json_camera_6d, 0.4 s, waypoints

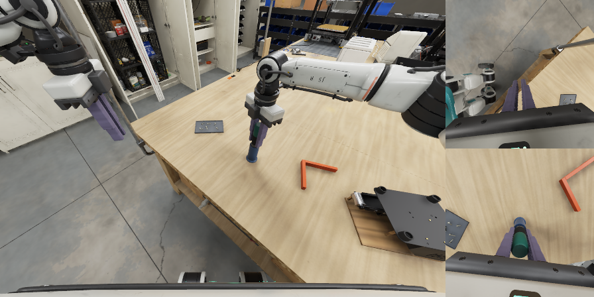R 124 -30 563, 0 66 75, 47 66 -59, 30. L -289 -41 410, 0 67 74, -18 -73 66, 10. Base. Head 0 48. Camera 510, 0 -67 -74
{"right": {"position": [0.124, -0.030, 0.563], "rotation": [0.882, -0.354, 0.310, 0.471, 0.659, -0.587], "gripper": 0.030}, "left": {"position": [-0.289, -0.041, 0.410], "rotation": [-0.983, 0.137, -0.123, -0.184, -0.725, 0.664], "gripper": 0.010}, "base": [0.000, 0.000, 0.000], "head": [-0.002, 0.838]}

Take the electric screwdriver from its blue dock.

{"right": {"position": [0.125, -0.068, 0.520], "rotation": [0.883, -0.353, 0.310, 0.470, 0.657, -0.590], "gripper": 0.000}, "left": {"position": [-0.289, -0.041, 0.410], "rotation": [-0.983, 0.137, -0.123, -0.184, -0.725, 0.663], "gripper": 0.010}, "base": [0.000, 0.000, 0.000], "head": [-0.001, 0.838]}
